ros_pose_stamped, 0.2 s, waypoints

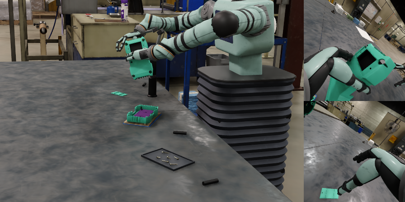R 495 -230 210, 22 32 -92, 95 16 28, 78, tips 13 -7 104, 18 82 106, 3 86 105. L 502 40 241, -12 -97 -23, -97 6 23, 80, tips 11 6 104, 17 -87 105, 3 -85 106. Base. Camera 910 1851 566, -24 -93 -27, -97 25 3
right_pose: {position: {x: 0.4946, y: -0.2301, z: 0.2103}, orientation: {x: -0.618, y: -0.760, z: -0.199, w: 0.017}}
right_gripper: {position: 0.0781}
right_thumb: {thumb_x: 0.0127, thumb_y: -0.0069, thumb_z: 0.1044}
right_index: {index_x: 0.0177, index_y: 0.0820, index_z: 0.1064}
right_middle: {middle_x: 0.0034, middle_y: 0.0856, middle_z: 0.1054}
left_pose: {position: {x: 0.5023, y: 0.0397, z: 0.2412}, orientation: {x: 0.587, y: -0.520, z: 0.352, w: 0.510}}
left_gripper: {position: 0.0796}
left_thumb: {thumb_x: 0.0113, thumb_y: 0.0065, thumb_z: 0.1043}
left_index: {index_x: 0.0175, index_y: -0.0868, index_z: 0.1049}
left_middle: {middle_x: 0.0029, middle_y: -0.0846, middle_z: 0.1058}
base: {forward: 0.0000, left: 0.0000, turn_left: 0.000}

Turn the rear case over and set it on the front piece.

right_pose: {position: {x: 0.4905, y: -0.2685, z: 0.1788}, orientation: {x: -0.671, y: -0.735, z: -0.091, w: 0.003}}
right_gripper: {position: 0.0784}
right_thumb: {thumb_x: 0.0131, thumb_y: -0.0068, thumb_z: 0.1040}
right_index: {index_x: 0.0171, index_y: 0.0862, index_z: 0.1049}
right_middle: {middle_x: 0.0033, middle_y: 0.0855, middle_z: 0.1054}
left_pose: {position: {x: 0.5035, y: 0.0556, z: 0.2254}, orientation: {x: 0.596, y: -0.584, z: 0.323, w: 0.447}}
left_gripper: {position: 0.0645}
left_thumb: {thumb_x: 0.0123, thumb_y: -0.0126, thumb_z: 0.1073}
left_index: {index_x: 0.0169, index_y: -0.0706, index_z: 0.1081}
left_middle: {middle_x: 0.0035, middle_y: -0.0736, middle_z: 0.1056}
